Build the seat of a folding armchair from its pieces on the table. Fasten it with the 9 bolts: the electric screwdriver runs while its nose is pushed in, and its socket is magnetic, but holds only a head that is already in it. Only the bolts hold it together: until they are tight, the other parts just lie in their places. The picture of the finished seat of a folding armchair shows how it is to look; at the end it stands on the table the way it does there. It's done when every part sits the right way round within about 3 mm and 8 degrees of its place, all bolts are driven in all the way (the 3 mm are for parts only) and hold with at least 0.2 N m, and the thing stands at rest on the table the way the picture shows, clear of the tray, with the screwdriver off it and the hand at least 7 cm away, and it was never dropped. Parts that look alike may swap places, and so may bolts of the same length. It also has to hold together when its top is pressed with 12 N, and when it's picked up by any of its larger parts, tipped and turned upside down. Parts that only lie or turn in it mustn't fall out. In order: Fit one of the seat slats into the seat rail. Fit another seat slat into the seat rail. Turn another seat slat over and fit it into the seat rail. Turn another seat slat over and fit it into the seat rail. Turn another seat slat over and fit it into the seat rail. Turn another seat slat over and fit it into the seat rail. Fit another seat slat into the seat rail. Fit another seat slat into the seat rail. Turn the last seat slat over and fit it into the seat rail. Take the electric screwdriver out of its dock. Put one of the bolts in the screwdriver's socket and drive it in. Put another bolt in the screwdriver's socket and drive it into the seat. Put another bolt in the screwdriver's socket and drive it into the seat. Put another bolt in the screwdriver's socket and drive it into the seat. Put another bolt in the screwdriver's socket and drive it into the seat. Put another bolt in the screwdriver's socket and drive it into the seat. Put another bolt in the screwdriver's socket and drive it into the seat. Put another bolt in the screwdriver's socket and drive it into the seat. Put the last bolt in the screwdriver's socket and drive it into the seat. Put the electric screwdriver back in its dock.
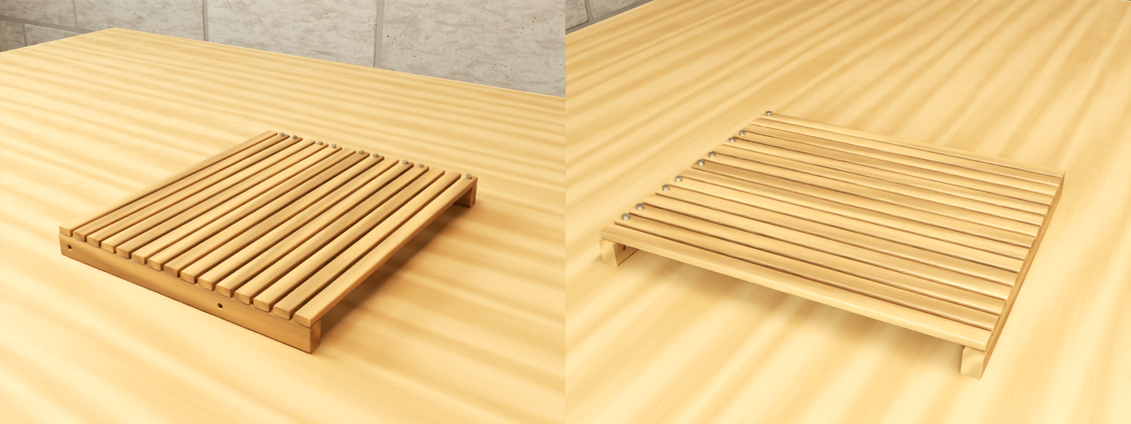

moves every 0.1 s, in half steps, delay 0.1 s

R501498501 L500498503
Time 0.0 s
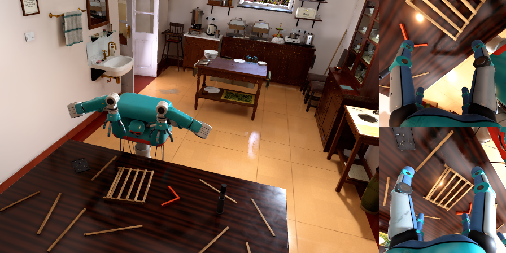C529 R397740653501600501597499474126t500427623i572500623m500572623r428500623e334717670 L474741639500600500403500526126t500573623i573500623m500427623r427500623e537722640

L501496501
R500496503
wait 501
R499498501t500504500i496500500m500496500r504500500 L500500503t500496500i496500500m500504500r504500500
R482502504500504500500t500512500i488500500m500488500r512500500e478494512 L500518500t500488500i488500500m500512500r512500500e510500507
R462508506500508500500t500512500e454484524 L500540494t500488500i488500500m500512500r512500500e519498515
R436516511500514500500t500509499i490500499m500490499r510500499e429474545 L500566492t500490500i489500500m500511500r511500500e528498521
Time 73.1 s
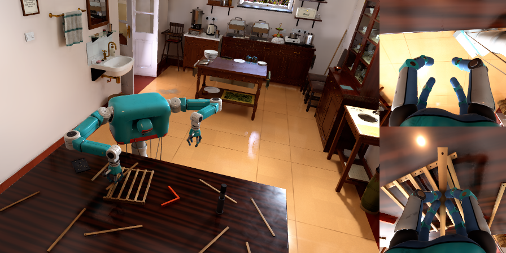C529 R411797598500600501463499593015t500487621i515500622m500515622r485500622e343745623 L530784698500600500411500454050t500532623i531500623m500469623r469500623e569731759

R545488515499460499500
R521492508500480500500
R506496503
hold
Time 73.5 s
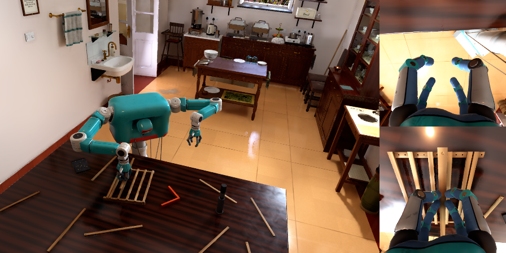C529 R422795601500600500435500576015t500487621i515500622m500515622r485500622e352746621 L530784698500600500411500454050t500532623i531500623m500469623r469500623e569731759

hold
hold
hold
hold
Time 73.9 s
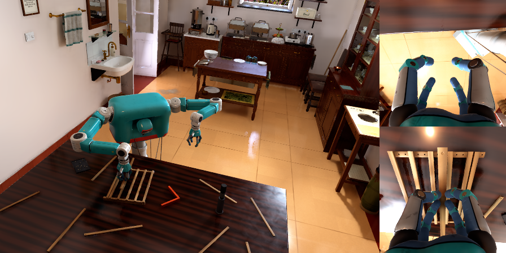C529 R422795601500600500435500576015t500487621i515500622m500515622r485500622e352746621 L530784698500600500411500454050t500532623i531500623m500469623r469500623e569731759

hold
hold
hold
hold
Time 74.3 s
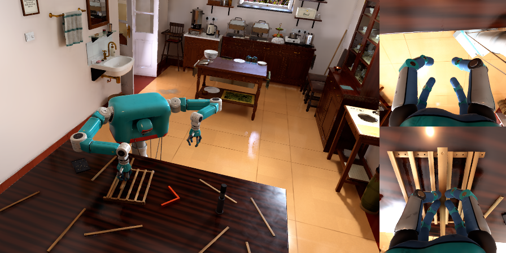C529 R422795601500600500435500576015t500487621i515500622m500515622r485500622e352746621 L530784698500600500411500454050t500532623i531500623m500469623r469500623e569731759

hold
hold
hold
hold
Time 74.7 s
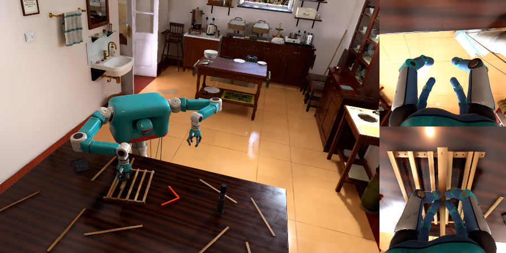C529 R422795601500600500435500576015t500487621i515500622m500515622r485500622e352746621 L530784698500600500411500454050t500532623i531500623m500469623r469500623e569731759

hold
hold
hold
hold
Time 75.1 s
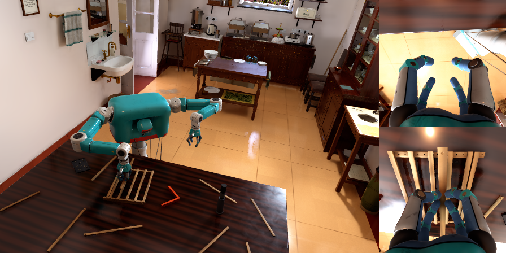C529 R422795601500600500435500576015t500487621i515500622m500515622r485500622e352746621 L530784698500600500411500454050t500532623i531500623m500469623r469500623e569731759

hold
hold
hold
hold
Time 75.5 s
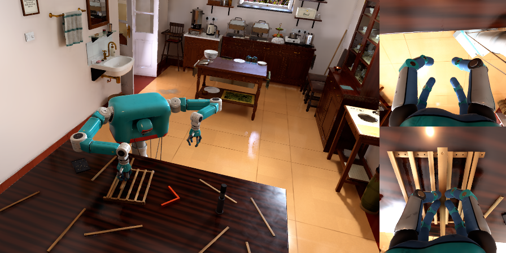C529 R422795601500600500435500576015t500487621i515500622m500515622r485500622e352746621 L530784698500600500411500454050t500532623i531500623m500469623r469500623e569731759

hold
hold
hold
hold
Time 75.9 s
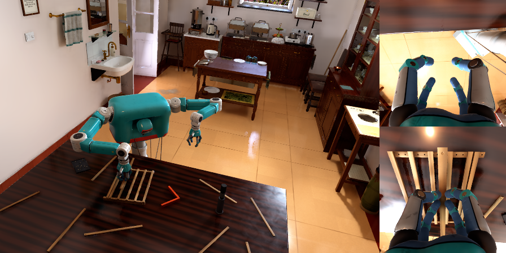C529 R422795601500600500435500576015t500487621i515500622m500515622r485500622e352746621 L530784698500600500411500454050t500532623i531500623m500469623r469500623e569731759

hold
hold
hold
hold
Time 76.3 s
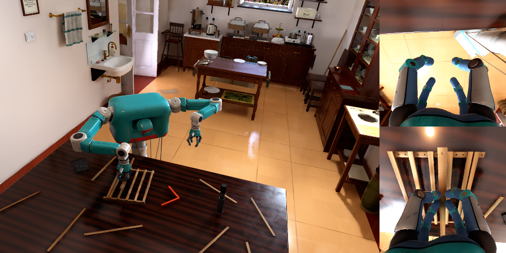C529 R422795601500600500435500576015t500487621i515500622m500515622r485500622e352746621 L530784698500600500411500454050t500532623i531500623m500469623r469500623e569731759

hold
hold
hold
hold
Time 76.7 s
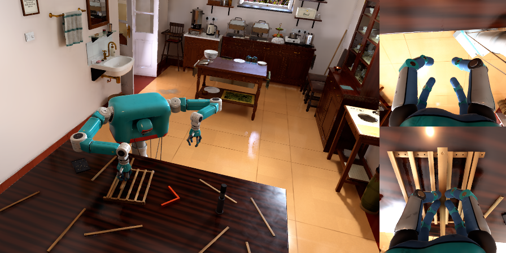C529 R422795601500600500435500576015t500487621i515500622m500515622r485500622e352746621 L530784698500600500411500454050t500532623i531500623m500469623r469500623e569731759

hold
hold
hold
hold
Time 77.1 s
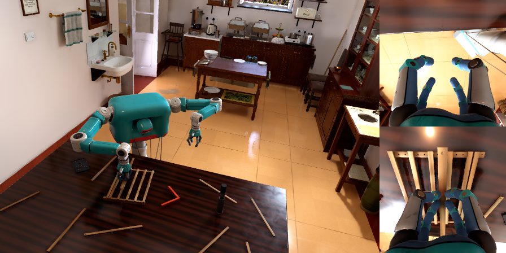C529 R422795601500600500435500576015t500487621i515500622m500515622r485500622e352746621 L530784698500600500411500454050t500532623i531500623m500469623r469500623e569731759

hold
hold
hold
hold
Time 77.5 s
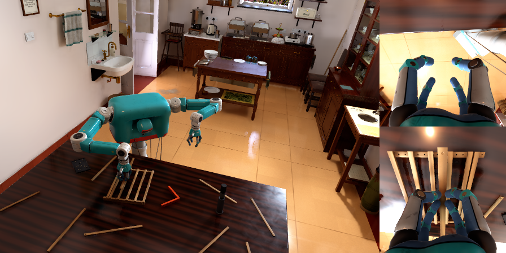C529 R422795601500600500435500576015t500487621i515500622m500515622r485500622e352746621 L530784698500600500411500454050t500532623i531500623m500469623r469500623e569731759

hold
hold
hold
hold
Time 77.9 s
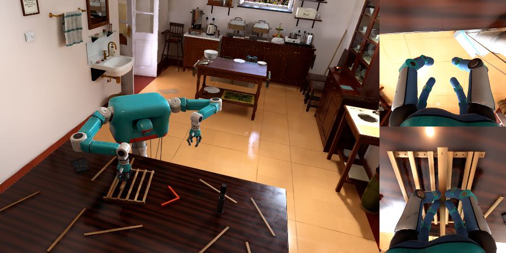C529 R422795601500600500435500576015t500487621i515500622m500515622r485500622e352746621 L530784698500600500411500454050t500532623i531500623m500469623r469500623e569731759

hold
hold
hold
R499504501
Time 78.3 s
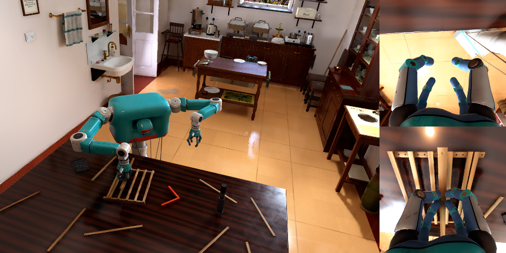C529 R422795601500600500435500576015t500487621i515500622m500515622r485500622e352746621 L530784698500600500411500454050t500532623i531500623m500469623r469500623e569731759

R497522503497500500500
R497542506494500500500
R496556507493500501500
R497558506493500501500
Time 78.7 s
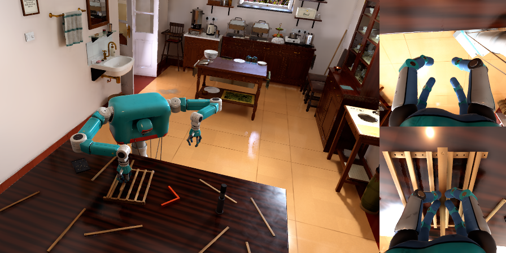C529 R422801601500600498435501576015t500487621i515500622m500515622r485500622e352748621 L530784698500600500411500454050t500532623i531500623m500469623r469500623e569731759

R497546503494500500500
R497532503497500500500
R500524503
R500520500
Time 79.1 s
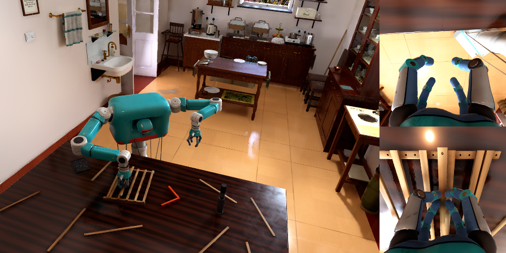C529 R421812602499600495435504576015t500487621i515500622m500515622r485500622e351753622 L530784698500600500411500454050t500532623i531500623m500469623r469500623e569731759

hold
R499498501
Ri478500486
hold
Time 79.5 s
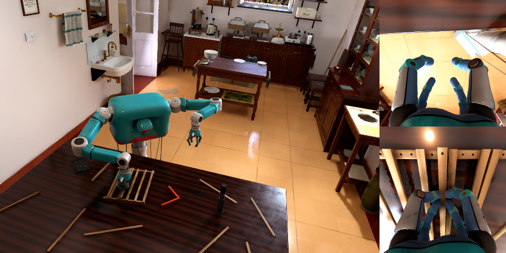C529 R421815602499600495435503576015t500487621i515500622m500515622r485500622e351755622 L530784698500600500411500454050t500532623i531500623m500469623r469500623e569731759

hold
hold
hold
hold
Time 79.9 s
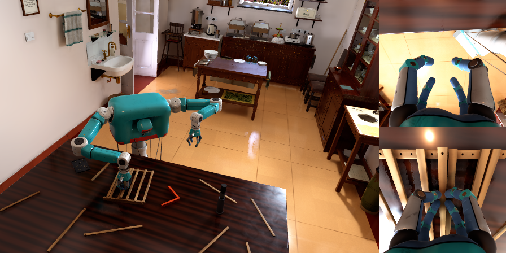C529 R421815602499600495435504576014t500487621i515500622m500515622r485500622e351755622 L530784698500600500411500454050t500532623i531500623m500469623r469500623e569731759

hold
hold
hold
hold
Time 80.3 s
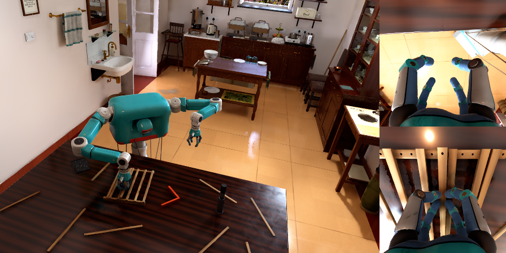C529 R421815602499600495435504576014t500487621i515500622m500515622r485500622e351755622 L530784698500600500411500454050t500532623i531500623m500469623r469500623e569731759

hold
hold
hold
hold
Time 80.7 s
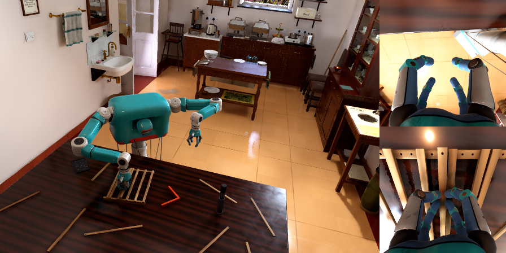C529 R421815602499600495435504576014t500487621i515500622m500515622r485500622e351755622 L530784698500600500411500454050t500532623i531500623m500469623r469500623e569731759

hold
hold
hold
hold
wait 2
